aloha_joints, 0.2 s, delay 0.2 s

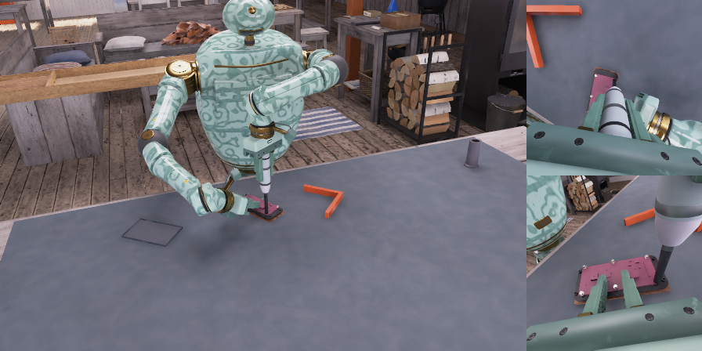R joints 78 26 -78 59 -85 109 -138, 512 -84 793, -54 69 -49, 78 62 1, 23. L joints 117 -3 -103 63 -104 101 71, 563 -50 912, 0 0 -100, 62 -79 0, 31. Torso joints 207. Base. Camera 1671 -249 1503, -87 15 -47, 20 98 -5
[2.034, -0.057, -1.796, 1.098, -1.812, 1.755, 1.236, 0.29, 1.369, 0.458, -1.358, 1.033, -1.479, 1.900, -2.415, 0.21, 0.207, 0.000, 0.000, 0.000]

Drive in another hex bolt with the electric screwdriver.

[2.025, -0.061, -1.799, 1.089, -1.811, 1.753, 1.231, 0.19, 1.366, 0.455, -1.365, 1.026, -1.491, 1.891, -2.413, 0.21, 0.206, 0.000, 0.000, 0.000]
